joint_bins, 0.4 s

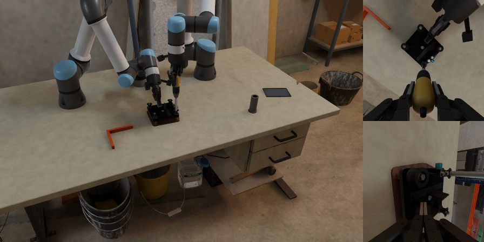R joints 58 26 132 184 130 -37, 343 -3 820, 72 -6 -69, 69 -5 73, 0. L joints 29 5 102 107 90 -111, 446 52 994, 0 0 -100, -64 77 0, 34. Camera 1672 -469 1715, -74 33 -59, 40 91 1

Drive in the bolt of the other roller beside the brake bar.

128 128 128 128 128 128 0 128 129 128 129 128 128 73
